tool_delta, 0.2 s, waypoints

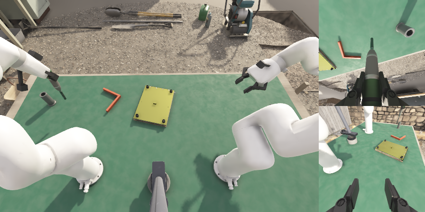R 411 575 497, -79 51 -33, -38 0 92, 55. L -504 521 507, 12 93 34, -92 -2 38, 30. Camera 795, 0 84 55, 100 0 0

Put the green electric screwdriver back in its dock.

R500500500 L510552493493498485471
